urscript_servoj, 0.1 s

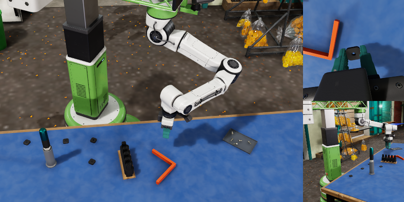R joints 3 77 95 117 -76 -90 51, 499 -332 111, -1 -3 -100, -16 99 -3, 27. Torso joints 380. Base. Camera 750 -1339 1275, -23 69 -68, 93 35 5
servoj([0.0476, 1.3421, 1.6514, 2.0388, -1.3218, -1.5759, 0.8908])
rq_move(182)
set_torso([0.380])
set_base([0.000, 0.000, 0.0000])

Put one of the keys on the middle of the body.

servoj([0.2026, 1.3652, 1.6354, 1.9732, -1.3348, -1.5569, 1.1260])
rq_move(208)
set_base([0.000, 0.000, 0.0001])
